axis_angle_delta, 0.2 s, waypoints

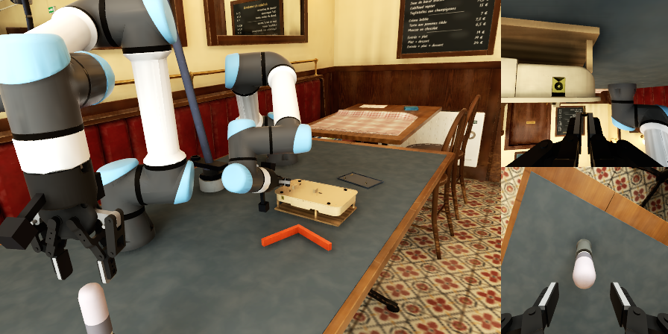R 473 -719 994, -1 1 -100, -89 -45 1, 61. L 333 -16 856, -13 92 -36, -99 -15 0, 6. Camera 913 -887 1257, -59 74 -32, 79 61 -6

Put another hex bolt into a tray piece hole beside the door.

right position: 0.0 0.0 0.0; gripper: 6.1
left position: 0.0 -0.1 -0.5; gripper: 0.0
